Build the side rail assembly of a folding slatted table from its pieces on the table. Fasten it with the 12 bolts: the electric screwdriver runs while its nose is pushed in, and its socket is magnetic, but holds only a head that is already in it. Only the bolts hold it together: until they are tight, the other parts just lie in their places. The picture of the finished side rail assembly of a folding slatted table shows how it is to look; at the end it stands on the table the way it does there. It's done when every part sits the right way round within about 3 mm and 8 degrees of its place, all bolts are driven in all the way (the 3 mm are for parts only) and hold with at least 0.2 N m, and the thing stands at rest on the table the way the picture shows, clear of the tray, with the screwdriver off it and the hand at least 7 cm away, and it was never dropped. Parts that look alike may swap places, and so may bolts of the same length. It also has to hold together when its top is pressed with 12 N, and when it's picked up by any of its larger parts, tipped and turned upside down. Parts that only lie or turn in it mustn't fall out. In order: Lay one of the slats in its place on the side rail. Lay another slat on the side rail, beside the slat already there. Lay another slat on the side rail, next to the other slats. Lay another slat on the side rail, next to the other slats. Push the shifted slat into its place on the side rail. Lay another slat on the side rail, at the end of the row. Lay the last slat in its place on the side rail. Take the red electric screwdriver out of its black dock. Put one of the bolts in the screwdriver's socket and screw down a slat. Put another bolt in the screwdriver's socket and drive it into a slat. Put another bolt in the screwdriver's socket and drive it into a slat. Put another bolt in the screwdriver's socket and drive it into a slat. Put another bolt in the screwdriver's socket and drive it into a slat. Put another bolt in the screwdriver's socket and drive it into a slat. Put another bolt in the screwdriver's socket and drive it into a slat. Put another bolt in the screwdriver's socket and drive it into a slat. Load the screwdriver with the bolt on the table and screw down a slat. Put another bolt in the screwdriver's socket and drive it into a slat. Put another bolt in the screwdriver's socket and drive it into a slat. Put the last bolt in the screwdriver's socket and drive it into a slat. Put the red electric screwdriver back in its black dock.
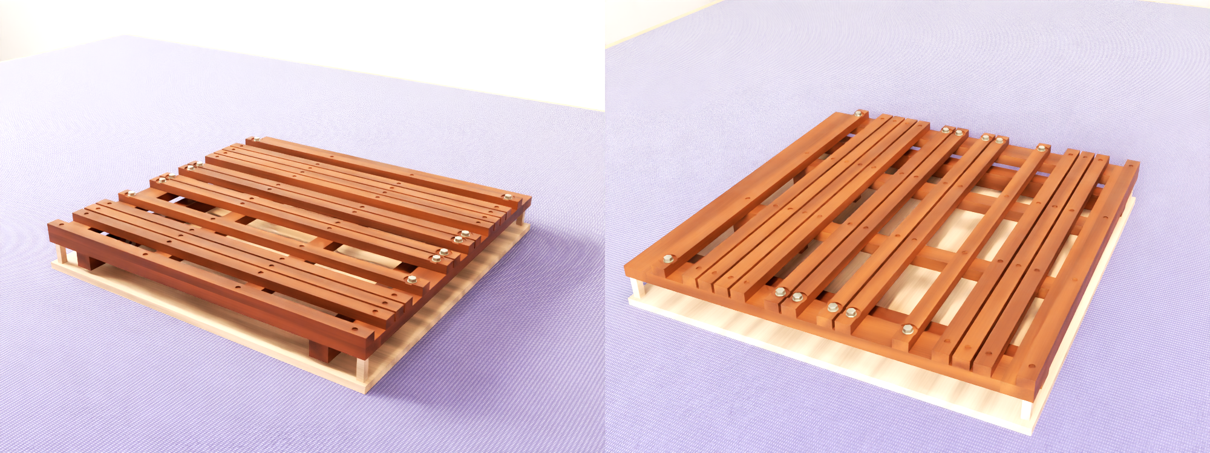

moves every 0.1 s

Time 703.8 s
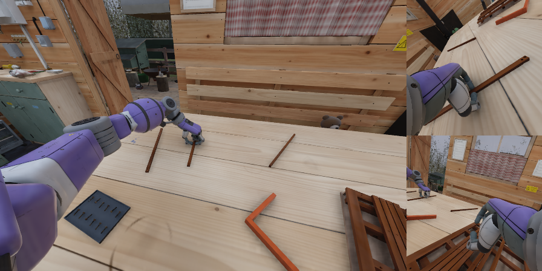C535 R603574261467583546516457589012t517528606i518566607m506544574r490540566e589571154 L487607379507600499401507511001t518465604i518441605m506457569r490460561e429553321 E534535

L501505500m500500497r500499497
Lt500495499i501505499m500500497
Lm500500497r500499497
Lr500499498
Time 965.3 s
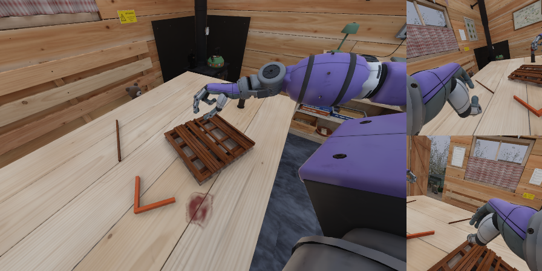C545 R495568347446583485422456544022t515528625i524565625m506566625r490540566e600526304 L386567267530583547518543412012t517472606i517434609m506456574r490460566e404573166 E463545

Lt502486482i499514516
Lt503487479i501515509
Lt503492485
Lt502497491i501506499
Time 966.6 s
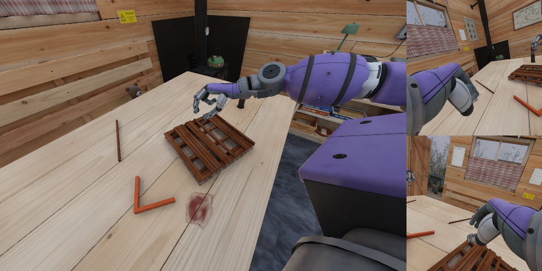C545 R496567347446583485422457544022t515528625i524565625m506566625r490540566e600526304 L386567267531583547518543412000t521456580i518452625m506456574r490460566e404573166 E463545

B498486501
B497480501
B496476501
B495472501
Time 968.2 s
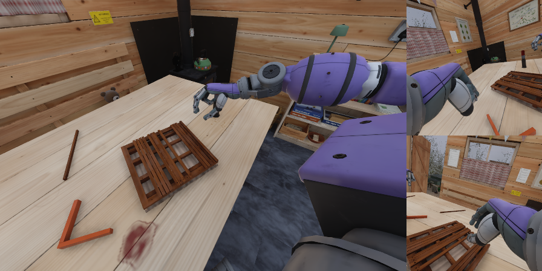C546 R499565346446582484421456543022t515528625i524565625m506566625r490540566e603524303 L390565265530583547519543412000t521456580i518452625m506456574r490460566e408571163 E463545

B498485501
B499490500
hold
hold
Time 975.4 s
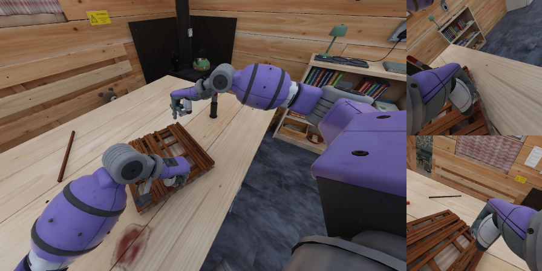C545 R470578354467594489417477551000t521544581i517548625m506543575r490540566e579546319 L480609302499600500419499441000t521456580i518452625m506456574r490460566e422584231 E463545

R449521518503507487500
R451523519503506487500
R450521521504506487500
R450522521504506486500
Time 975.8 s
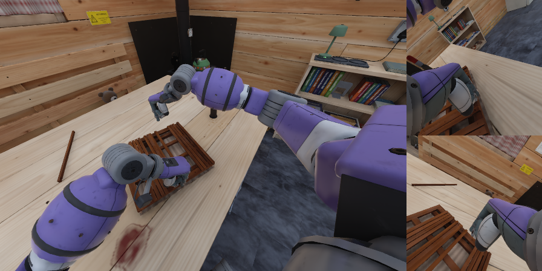C545 R452587362482598494419489557000t521544581i517548625m506543575r490540566e551552327 L480609302499600500419499441000t521456580i518452625m506456574r490460566e423585231 E463545

R451522520504506487500e430496502
R455525516504505489500
R466528512504504491500
R480531507
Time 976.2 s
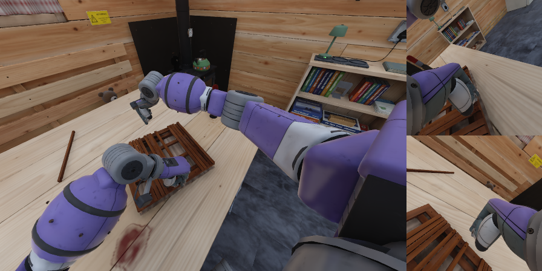C545 R434599369499600499422500563000t521544581i517548625m506543575r490540566e524552326 L480609302499600500419499441000t521456580i518452625m506456574r490460566e423585231 E463545

R493531504502501498500
R500528502
R501521501
R501511500
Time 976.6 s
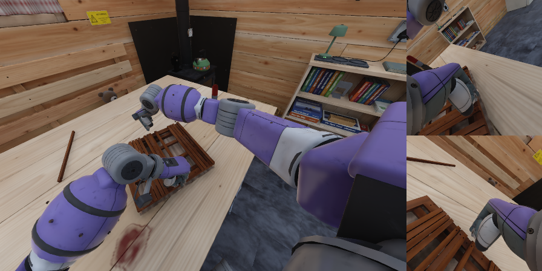C545 R433609370500600500423500563000t521544581i517548625m506543575r490540566e520556323 L480609302499600500419499441000t521456580i518452625m506456574r490460566e423585231 E463545

hold
hold
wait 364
R499502500 L500502499
R499505500 L499504498
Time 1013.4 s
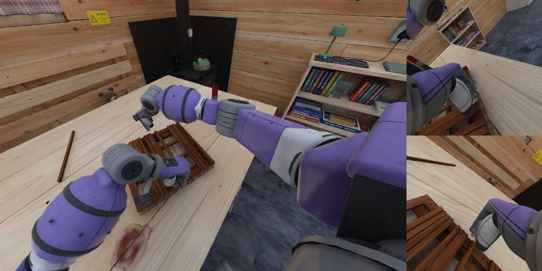C545 R433609370500600500423500563000t521544581i517548625m506543575r490540566e520556323 L480609302499600500419499441000t521456580i518452625m506456574r490460566e423585231 E463545

R499507500 L499507498
R499509500 L499508499
R500507499 L499507500
R502504498 L498504502
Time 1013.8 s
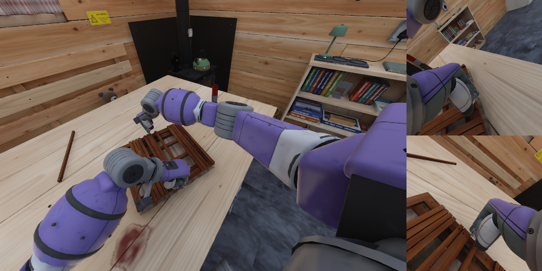C545 R433612370500600500423500563000t521544581i517548625m506543575r490540566e519558322 L480612302499600500419499441000t521456580i518452625m506456574r490460566e423586230 E463545

R503500498 L498501503
R502500498 L498500503
R501500498 L498500502
R501500498 L498500502
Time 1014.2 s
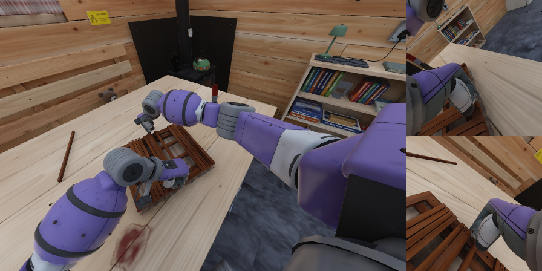C545 R433612369500600500423500563000t521544581i517548625m506543575r490540566e520558323 L479613303499600500419499442000t521456580i518452625m506456574r490460566e423586230 E463545

R501500498
hold
R500500500 L500499500
R500499501i500499500 L500498500
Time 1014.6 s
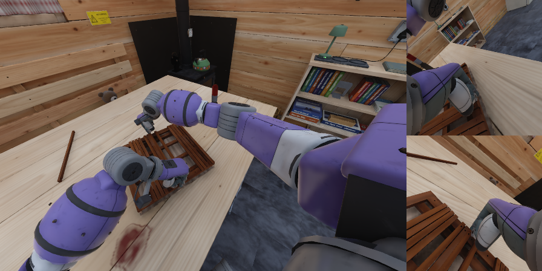C545 R434612368500600500423500563000t521544581i517549625m506544575r490540566e521558323 L479612303499600500419499442000t521456580i518452625m506456574r490460566e423585230 E463545

R501498501 L501497501
R501497500 L501497502
R502498501 L502498502
R503500502 L502499502
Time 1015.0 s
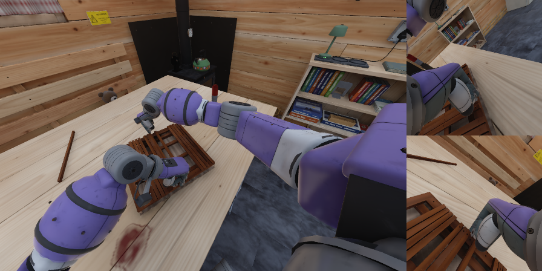C545 R434611369500600500423500563000t521544581i517547624m506544575r490540566e521558323 L479611303499600500419499441000t521456580i518452625m506456574r490460566e423585231 E463545

R503501502 L503499503
R503500502 L504499503
R504500503 L504500503
R504500503 L504500503
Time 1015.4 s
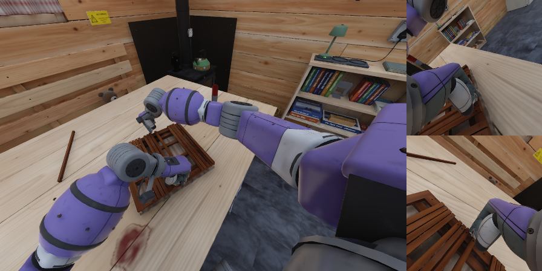C545 R436611370500600500423500563000t521544581i517547624m506544575r490540566e523558323 L481611305499600500419499441000t521456580i518452625m506456574r490460566e424585232 E463545

R503500502i500502501 L504500502
R502500501i500501500 L503500501
R502500501
L501500501
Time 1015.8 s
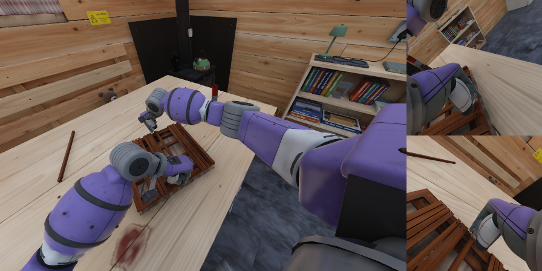C545 R437611370500600500423500563000t521544581i517547624m506544575r490540566e523558324 L482611305499600500419499441000t521456580i518452625m506456574r490460566e425585233 E463545

hold
hold
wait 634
R499499501 L500500498
R497498502 L501500496
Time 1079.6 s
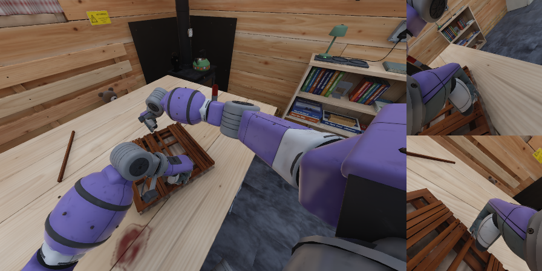C545 R437611371500600500423500563000t521544581i517548624m506544575r490540566e523558324 L482611305499600500419499441000t521456580i518452625m506456574r490460566e425585233 E463545

R495498502 L500500495
R494500500 L498501495
R493502498 L496502495
R494503497 L495503496
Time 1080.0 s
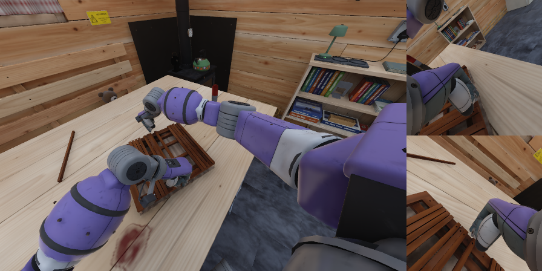C545 R434611370500600500423500563000t521544581i517548624m506544575r490540566e521557323 L481612303499600500419499441000t521456580i518452625m506456574r490460566e424585231 E463545

R495503497 L495503497
R497503497 L496503498
R499501497 L497502500
R502500497 L498501502
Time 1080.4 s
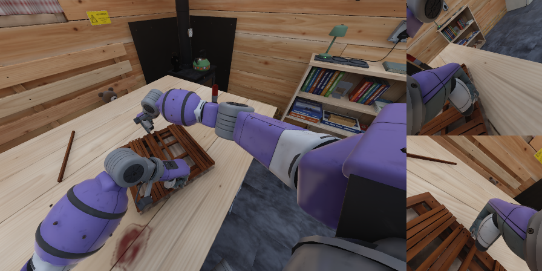C545 R433612369500600500423500563000t521544581i517548624m506544575r490540566e520558322 L480613302499600500419499441000t521456580i518452625m506456574r490460566e423586230 E463545

R502500497 L498499502
R502501498e503497502 L499499502
R501500498 L499500502
R501499499i499503501 L499500502
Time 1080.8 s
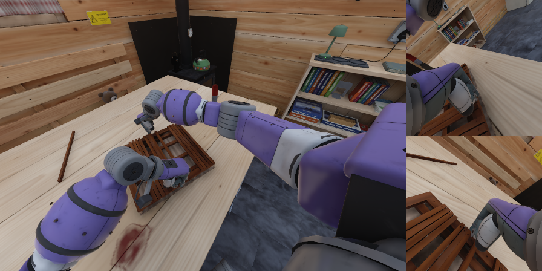C545 R434612368500600500423500563000t521544581i517548624m506544575r490540566e521557323 L479612303499600500419499442000t521456580i518452625m506456574r490460566e423585230 E463545

R501501498i500500501 L498500501
L498500501
hold
R501501500
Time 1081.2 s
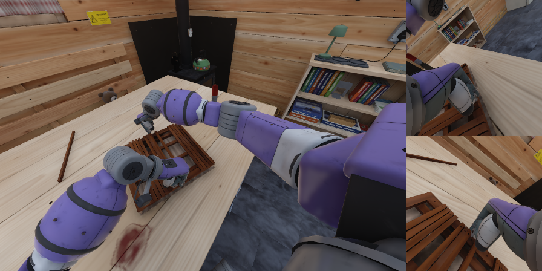C545 R434612368500600500423499563000t521544581i517548625m506544575r490540566e521557323 L479612303499600500419499442000t521456580i518452625m506456574r490460566e423585230 E463545

hold
hold
hold
hold
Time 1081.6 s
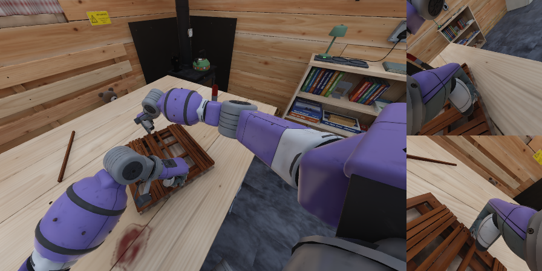C545 R434611368499600501423499563000t521544581i518546624m506543575r490540566e522557323 L479612304499600500419499441000t521456580i518452625m506456574r490460566e423585231 E463545

hold
hold
hold
hold
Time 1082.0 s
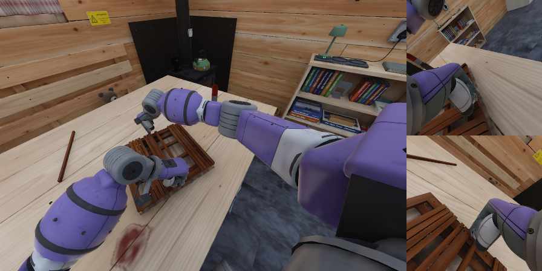C545 R434611368500600500423500563000t521544581i518546624m506543574r490540566e522557324 L479612304499600500419499441000t521456580i518452625m506456574r490460566e423585231 E463545

hold
hold
hold
hold
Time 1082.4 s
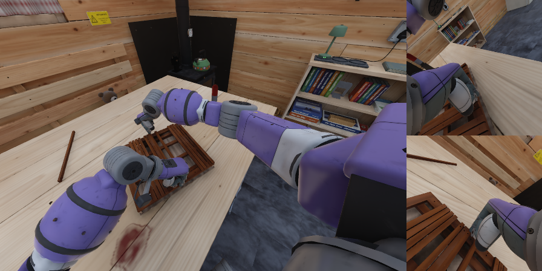C545 R434611368500600500423500563000t521544581i518546624m506543574r490540566e522557323 L479612304499600500419499441000t521456580i518452624m506456574r490460566e423585231 E463545

hold
hold
hold
hold
hold
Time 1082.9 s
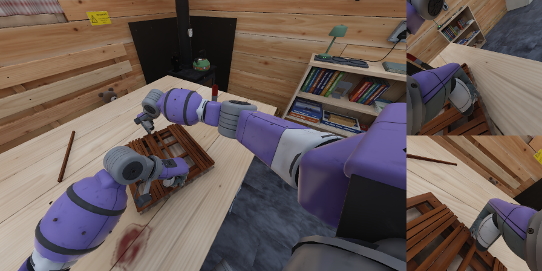C545 R434611368500600500423500563000t521544581i518546624m506543574r490540566e521557324 L479612304499600500419499441000t521456580i518452625m506456574r490460566e423585231 E463545

hold
hold
hold
hold
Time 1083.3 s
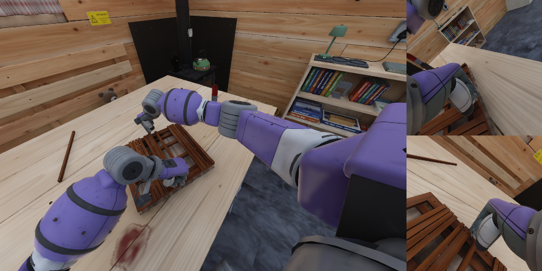C545 R434611368500600500423500563000t521544581i518546624m506543574r490540566e522557323 L479612304499600500419499441000t521456580i518452625m506456574r490460566e423585231 E463545

hold
hold
hold
hold
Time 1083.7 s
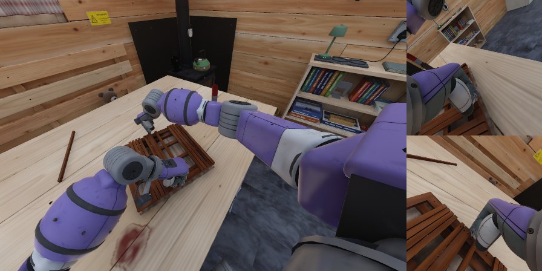C545 R434612368500600500423500563000t521544581i518546624m506543574r490540566e522557323 L479612304499600500419499441000t521456580i518452625m506456574r490460566e423585231 E463545

hold
hold
hold
hold
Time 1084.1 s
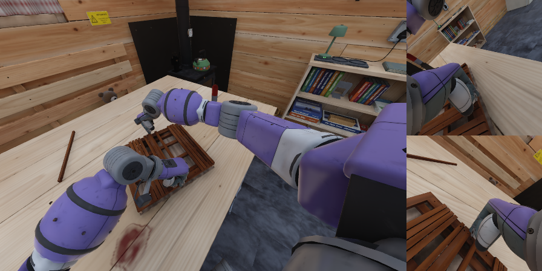C545 R434611368500600500423499563000t521544581i518546624m506543574r490540566e522557324 L479612303499600500419499441000t521456580i518452625m506456574r490460566e423585231 E463545

hold
hold
hold
hold
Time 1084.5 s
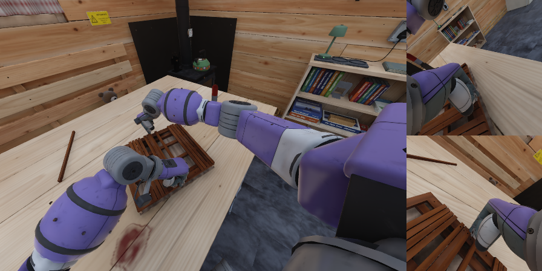C545 R434611368500600500423500563000t521544581i518546624m506543574r490540566e521557324 L479612304499600500419499441000t521456580i518452625m506456574r490460566e423585231 E463545

hold
hold
hold
hold
hold
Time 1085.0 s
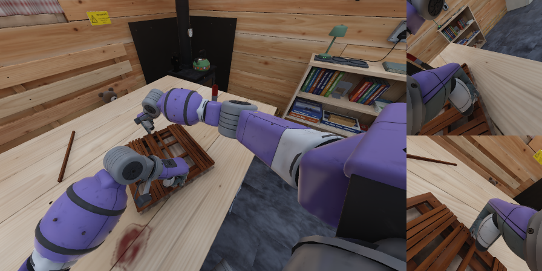C545 R434611368500600500423500563000t521544581i518546624m506543574r490540566e522557324 L479612304499600500419499441000t521456580i518452625m506456574r490460566e423585231 E463545

hold
hold
hold
hold
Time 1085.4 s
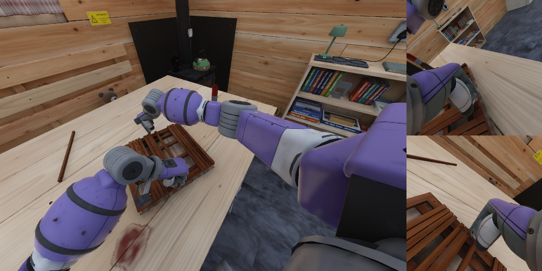C545 R434611368500600500423500563000t521544581i518546624m506543574r490540566e522557324 L479612304499600500419499441000t521456580i518452625m506456574r490460566e423585231 E463545

hold
hold
hold
hold
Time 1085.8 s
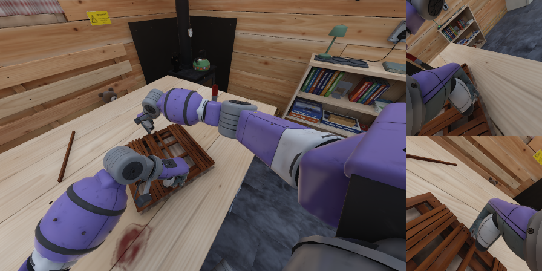C545 R434611368500600500423500563000t521544581i518546624m506543574r490540566e521557324 L479612304499600500419499441000t521456580i518452624m506456574r490460566e423585231 E463545

hold
hold
hold
hold
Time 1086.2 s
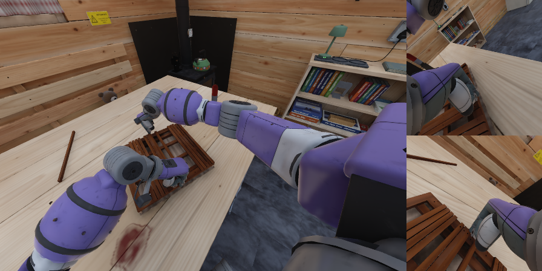C545 R434611368500600500423500563000t521544581i518546624m506543574r490540566e521557324 L479612304499600500419499441000t521456580i518452625m506456574r490460566e423585231 E463545

hold
hold
hold
hold
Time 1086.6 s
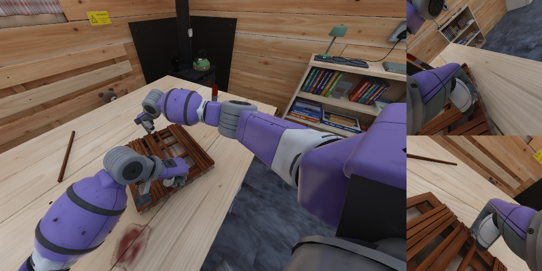C545 R434611368500600500423499563000t521544581i518546624m506543574r490540566e522557324 L479612304499600500419499441000t521456580i518452625m506456574r490460566e423585231 E463545

hold
hold
hold
hold
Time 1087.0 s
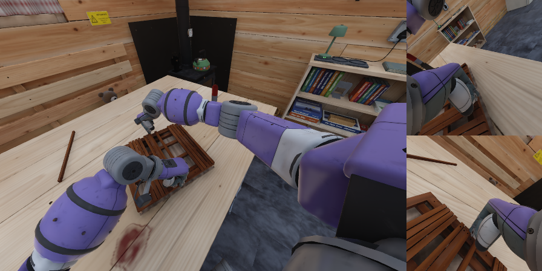C545 R434611368500600500423499563000t521544581i518546624m506543574r490540566e522557324 L479612304499600500419499441000t521456580i518452625m506456574r490460566e423585231 E463545

hold
hold
hold
hold
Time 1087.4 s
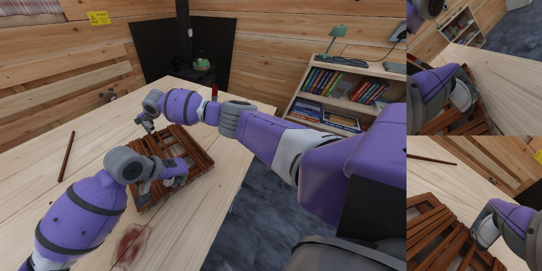C545 R434611368500600500423500563000t521544581i518546624m506543574r490540566e521557324 L479612304499600500419499441000t521456580i518452625m506456574r490460566e423585231 E463545

hold
hold
hold
hold
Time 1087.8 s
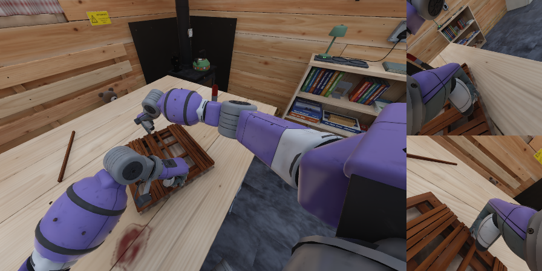C545 R434611368500600500423500563000t521544581i518546624m506543574r490540566e521557324 L479612304499600500419499441000t521456580i518452625m506456574r490460566e423585231 E463545

hold
hold
hold
hold
hold
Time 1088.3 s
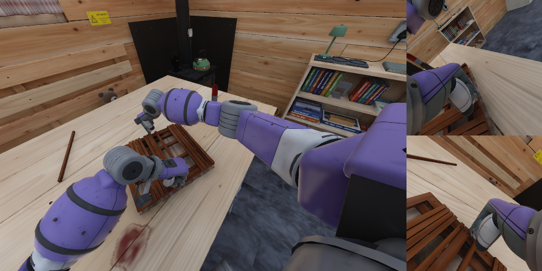C545 R434611368500600501423499563000t521544581i518546624m506543574r490540566e522557324 L479612303499600500419499441000t521456580i518452625m506456574r490460566e423585231 E463545

hold
hold
hold
hold
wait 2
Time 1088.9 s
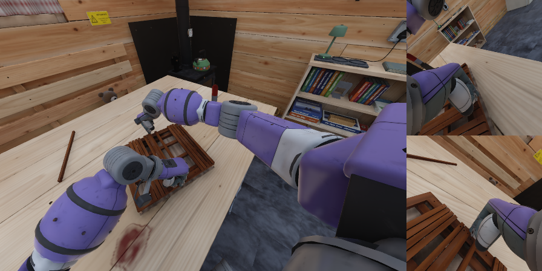C545 R434612368500600500423500563000t521544581i518546624m506543574r490540566e522557323 L479612304499600500419499441000t521456580i518452625m506456574r490460566e423585231 E463545

hold
hold
hold
hold
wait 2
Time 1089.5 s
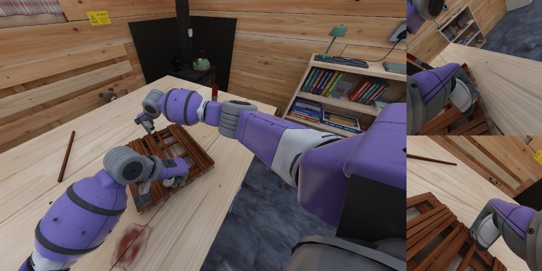C545 R434611368500600501423499563000t521544581i518546624m506543574r490540566e522557323 L479612304499600500419499441000t521456580i518452625m506456574r490460566e423585231 E463545

hold
hold
hold
hold
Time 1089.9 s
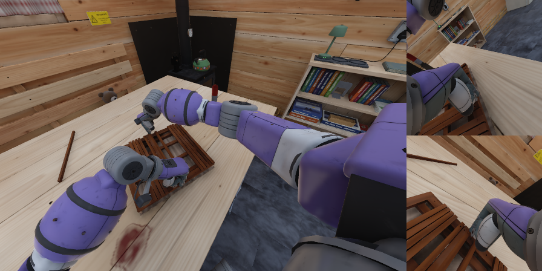C545 R434611368500600501423499563000t521544581i518546624m506543574r490540566e522557323 L479612304499600500419499441000t521456580i518452625m506456574r490460566e423585231 E463545

hold
hold
hold
hold
hold
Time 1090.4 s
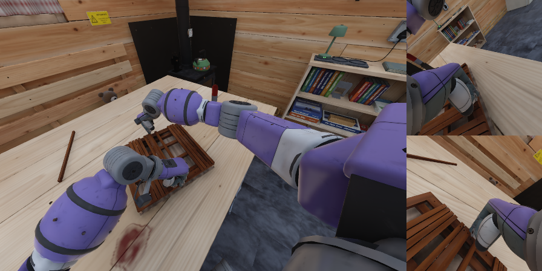C545 R434611368500600500423500563000t521544581i518546624m506543574r490540566e522557324 L479612304499600500419499441000t521456580i518452625m506456574r490460566e423585231 E463545

hold
hold
hold
hold
